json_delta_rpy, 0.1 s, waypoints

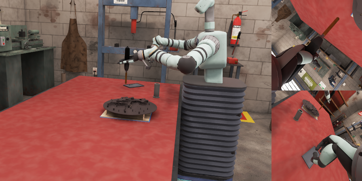R 446 -278 193, 0 -1 -100, 45 89 -1, 2, tips 14 29 91, 15 50 92, 6 36 62. L 565 340 275, 76 63 -16, -60 77 21, 0, tips 20 -59 96, 17 -61 104, 4 -32 102. Base. Camera 222 1849 501, 15 -96 -25, -98 -17 5

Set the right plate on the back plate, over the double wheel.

{"right": {"position": {"x": 0.0, "y": -5.6, "z": -1.8}, "rotation": {"roll": 0.4, "pitch": 0.0, "yaw": -0.1}, "thumb": {"thumb_x": 0.0, "thumb_y": 0.3, "thumb_z": -0.6}, "index": {"index_x": -0.1, "index_y": -0.3, "index_z": -0.4}, "middle": {"middle_x": 0.0, "middle_y": 0.0, "middle_z": -0.1}}, "left": {"position": {"x": -0.1, "y": -6.3, "z": 2.7}, "rotation": {"roll": 0.2, "pitch": 0.2, "yaw": 0.2}, "thumb": {"thumb_x": 1.1, "thumb_y": -11.2, "thumb_z": -8.1}, "index": {"index_x": -0.1, "index_y": 12.7, "index_z": -3.3}, "middle": {"middle_x": 0.0, "middle_y": 0.9, "middle_z": -0.8}}, "base": {"forward": -0.2, "left": -23.4, "turn_left": 0.1}}
